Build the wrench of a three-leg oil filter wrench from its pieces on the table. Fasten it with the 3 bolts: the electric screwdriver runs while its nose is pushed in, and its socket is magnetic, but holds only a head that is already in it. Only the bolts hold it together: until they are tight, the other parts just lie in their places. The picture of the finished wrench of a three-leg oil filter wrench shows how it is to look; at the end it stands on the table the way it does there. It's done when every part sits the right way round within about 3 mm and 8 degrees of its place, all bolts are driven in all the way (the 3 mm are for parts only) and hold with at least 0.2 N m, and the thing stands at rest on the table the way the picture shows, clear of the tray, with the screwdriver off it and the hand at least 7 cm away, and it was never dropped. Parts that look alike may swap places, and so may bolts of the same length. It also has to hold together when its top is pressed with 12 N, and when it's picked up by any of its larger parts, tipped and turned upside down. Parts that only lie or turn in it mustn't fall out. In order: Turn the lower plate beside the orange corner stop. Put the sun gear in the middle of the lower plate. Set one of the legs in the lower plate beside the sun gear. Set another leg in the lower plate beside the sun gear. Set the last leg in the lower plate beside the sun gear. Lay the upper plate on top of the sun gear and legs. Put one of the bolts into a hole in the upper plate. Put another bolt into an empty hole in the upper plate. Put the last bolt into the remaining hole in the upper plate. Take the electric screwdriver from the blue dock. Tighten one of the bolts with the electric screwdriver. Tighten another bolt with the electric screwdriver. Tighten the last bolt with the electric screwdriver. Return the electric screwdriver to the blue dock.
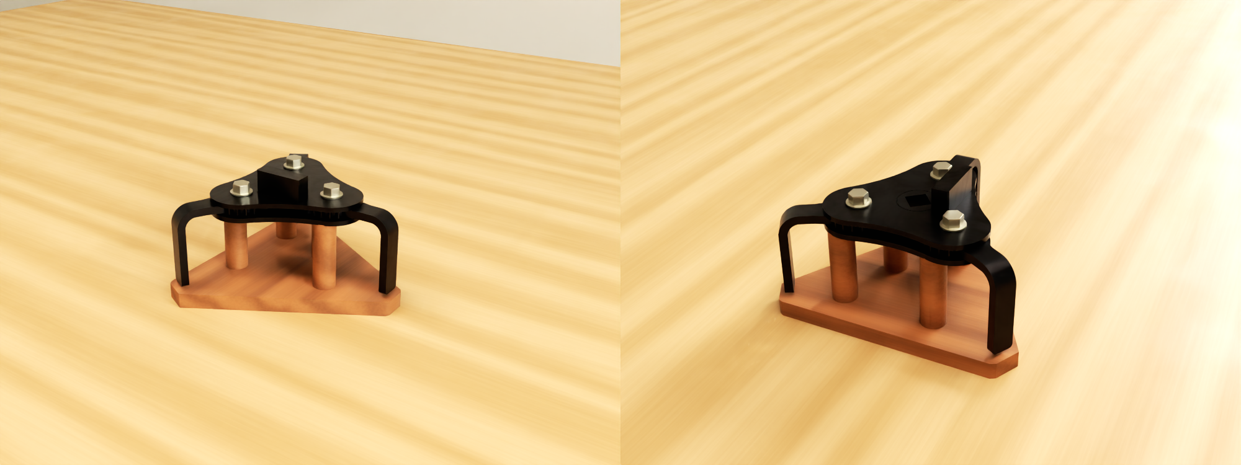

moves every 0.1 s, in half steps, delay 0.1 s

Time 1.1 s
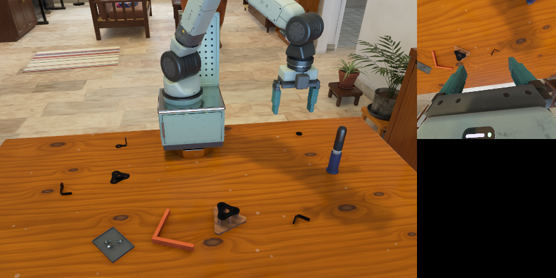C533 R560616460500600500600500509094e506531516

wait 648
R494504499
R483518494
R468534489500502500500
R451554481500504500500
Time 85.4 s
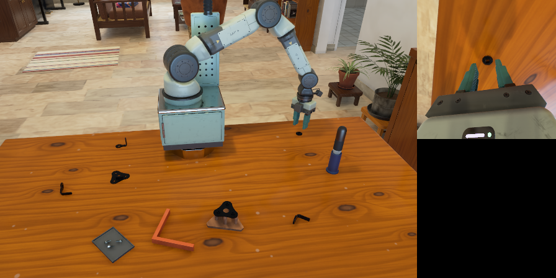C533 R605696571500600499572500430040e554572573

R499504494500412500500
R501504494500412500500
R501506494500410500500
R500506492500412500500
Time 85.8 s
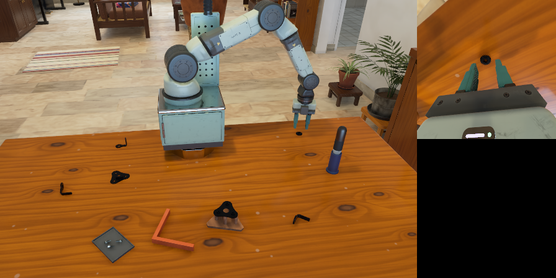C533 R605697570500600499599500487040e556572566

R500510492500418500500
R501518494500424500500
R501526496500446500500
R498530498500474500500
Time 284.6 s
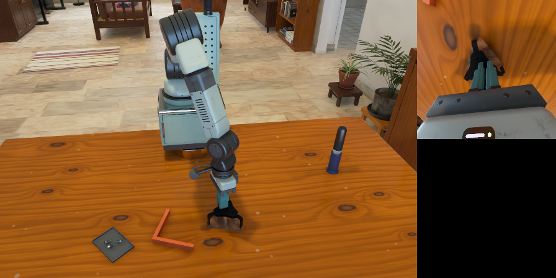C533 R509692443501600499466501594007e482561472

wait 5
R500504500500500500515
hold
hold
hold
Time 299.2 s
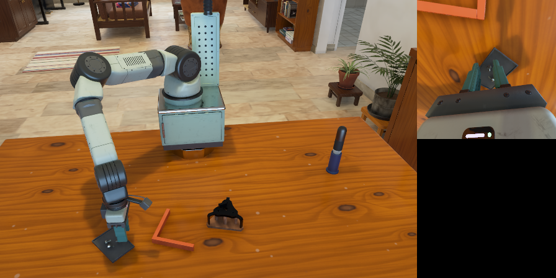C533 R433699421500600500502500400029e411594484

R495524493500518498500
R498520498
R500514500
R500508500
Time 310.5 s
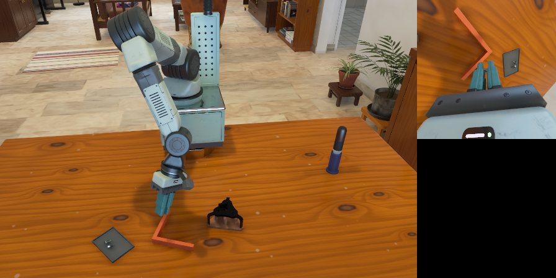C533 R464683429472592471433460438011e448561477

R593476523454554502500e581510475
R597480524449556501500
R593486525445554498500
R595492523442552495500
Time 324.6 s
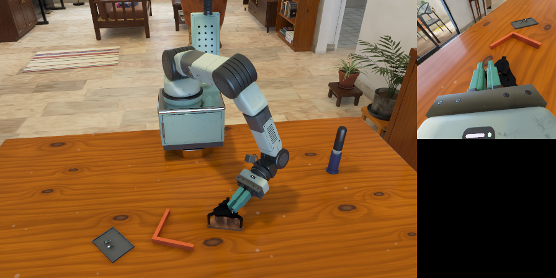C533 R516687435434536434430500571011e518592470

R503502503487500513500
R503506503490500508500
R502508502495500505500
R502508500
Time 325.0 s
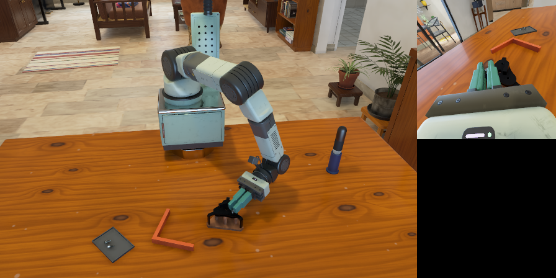C533 R516688435431525432430501571011e523598472

R500508500
R500508500
R500510500
hold
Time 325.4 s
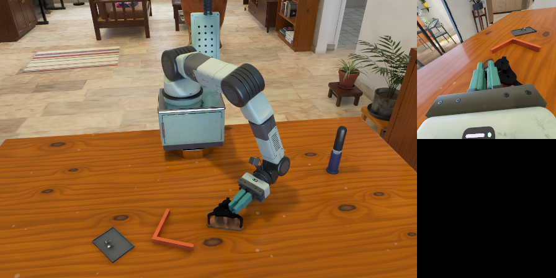C533 R517689435431523431430500571011e524600473

R498506500
hold
hold
hold
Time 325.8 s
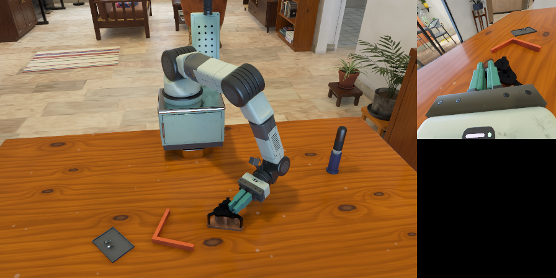C533 R517689435431523431430500571011e524600473

hold
hold
Re528486523
hold
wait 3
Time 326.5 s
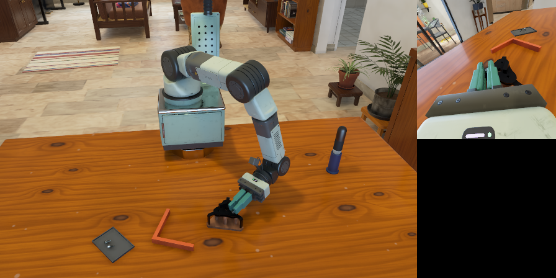C533 R517689435431523431430500571011e528599476

R500504500
R500502500500500500514
R502502500500500500509
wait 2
R500500502
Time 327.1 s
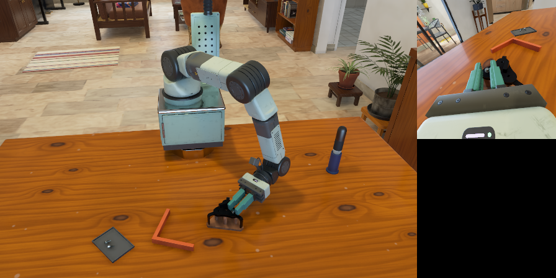C533 R517689435431523431430500571020e529599476

R506490510
R516476518
R523466524
R524466522
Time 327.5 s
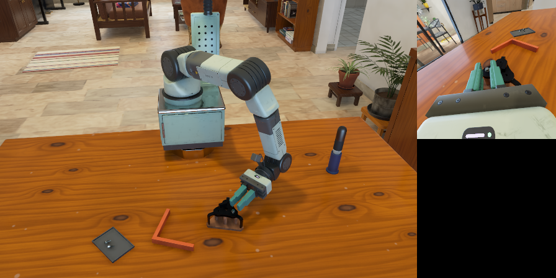C533 R519686438431524431429500571020e529597477

R519476517
hold
hold
hold
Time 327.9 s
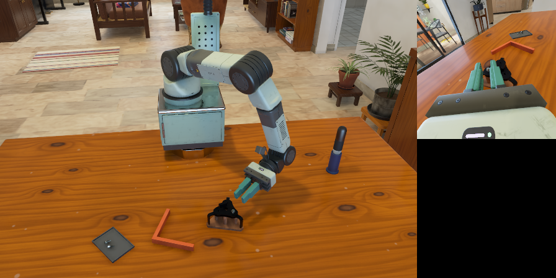C533 R522682441431523431430500571020e531593479

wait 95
R500500500500500500510
R498490498502498502500
R498474498507498506500
R491470496524492522500
R479480495549484546500
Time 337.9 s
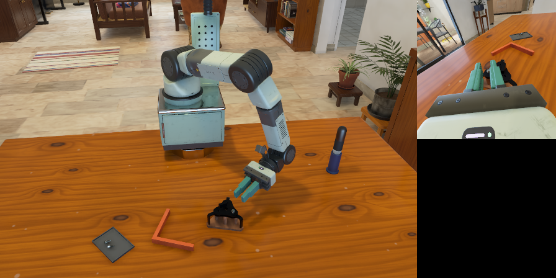C533 R522680440431523431429498570020e530591479

R469492493564478562500
R465494492571476567500
R468496495569476565500
R468498497571474565500
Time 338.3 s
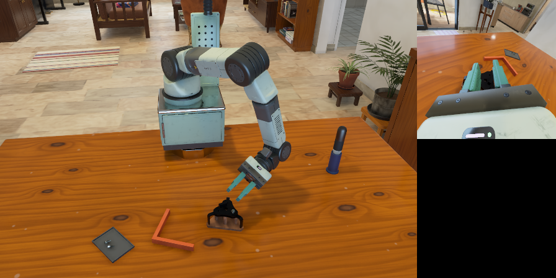C533 R516677439431525432432444548030e527586478

R468498497571474565500e479486491
R470498497571474565500
R468498495569472565500
R466498494570472563500
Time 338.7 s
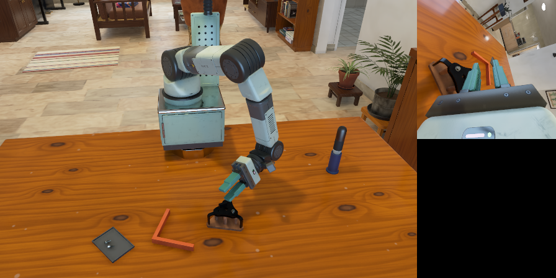C533 R510676438432527432465406497030e523583477

R464498494571472565500
R466498494571470565500
R467498493570470561500
R465500492570470561500
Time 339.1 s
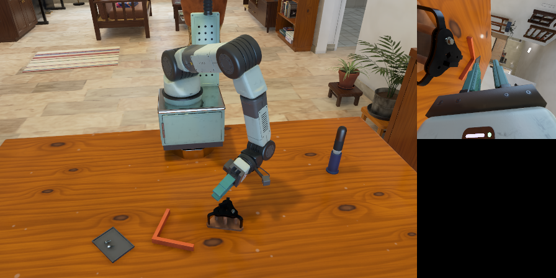C533 R503676437432529433509412453030e521579476

R465500492572468561500e477484495
R463500492572466561500
R461502491571466559500
R459502493573464559500
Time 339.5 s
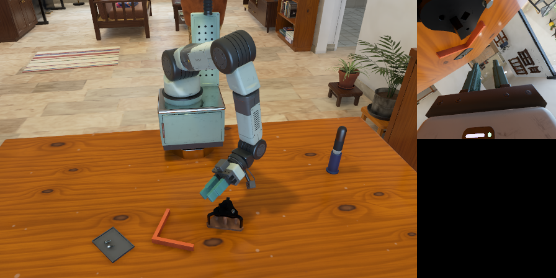C533 R495676435434535434558467425030e516576475

R459502493573462559500
R458502495572462555500
R456504494572460555500
R455504492572458553500
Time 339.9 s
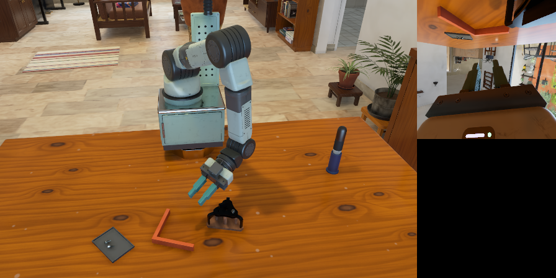C533 R486676434435541436576533444030e512572475

R455506492573454551500
R451504491571454549500e467476499
R449506491571452547500
R447508488572448545500
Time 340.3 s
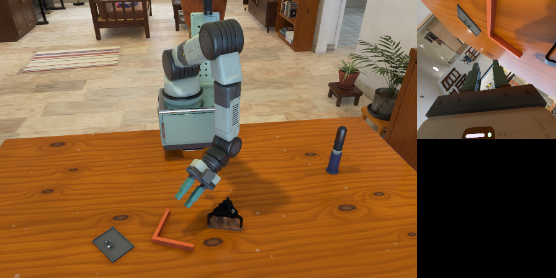C533 R476677432439550439564576498030e507567475

R447510488571444541500
R443510487571442539500
R440512486571440532500
R438514486570438526500
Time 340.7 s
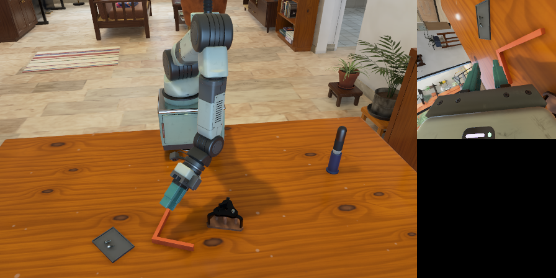C533 R464679429445563445527576559030e501562476

R427518486569434520500
R419522486569430513500
R411526484566430500500
R407532483564434490500
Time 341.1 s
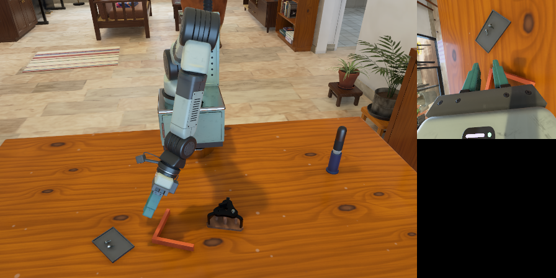C533 R450683426457580458480537591030e492560474

R405532487558444478500
R406532489552452469500e326534492
R408532488544460467500e320552498
R425536489535468471500e343572504
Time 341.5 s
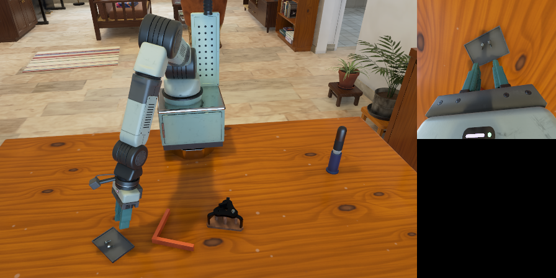C533 R430690423483597483444505583030e463564470

R451542491523480479500
R477544493511492488500e443558497
R499534496
R500516498500500500500
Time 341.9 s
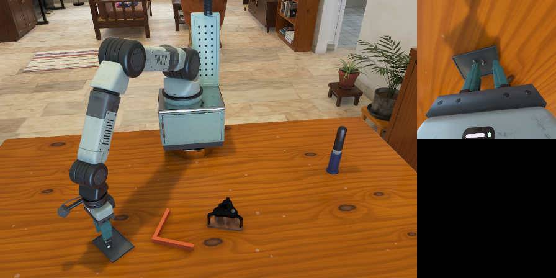C533 R419698421500600500432500573030e440578470

hold
hold
hold
hold
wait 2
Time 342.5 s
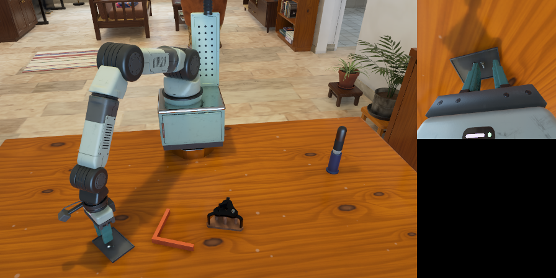C533 R419700421500600500432500573030e439580470

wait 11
R501504496500500500489
R505514489
R505520485
R502516490
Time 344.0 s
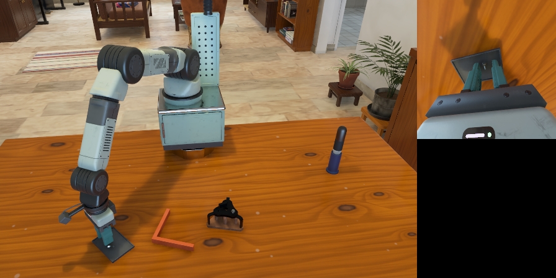C533 R419702419500600500432499573020e440581469

R500512498
R500508500
R500506502
hold
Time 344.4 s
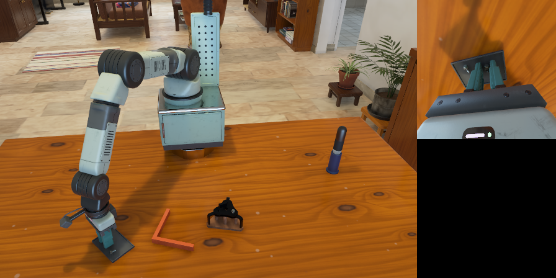C533 R419705419500600500432500573019e440584468

hold
R500500500500500500481
hold
hold
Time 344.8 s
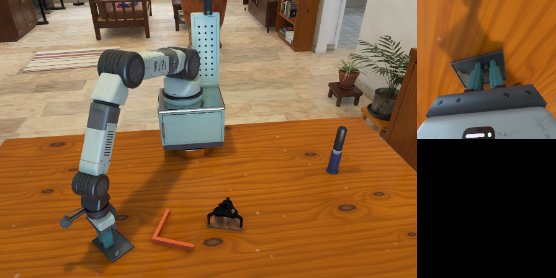C533 R419705419500600500432500573017e440584468

hold
hold
hold
hold
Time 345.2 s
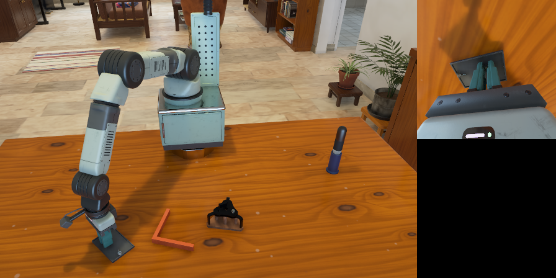C533 R419705419500600500432500573011e440584468

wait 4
R500496500
R498484502
R492474506
R487486511
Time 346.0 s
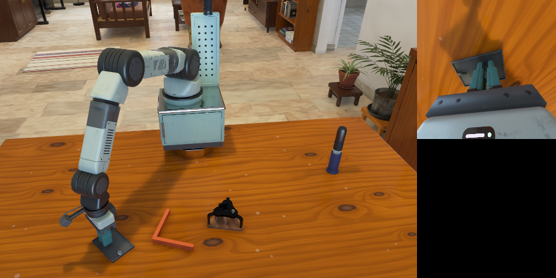C533 R419703419500600500432500573011e440583468

R484504515
R492518510
R497518503500500500514
R500512500500500500508
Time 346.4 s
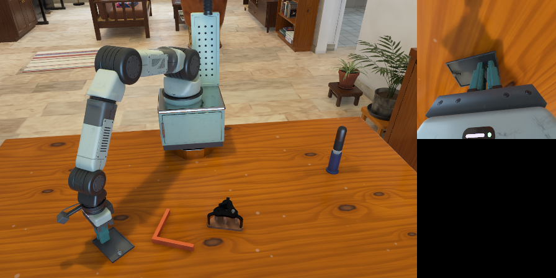C533 R417703421500600500432500573011e438582470

R500504500
hold
hold
hold
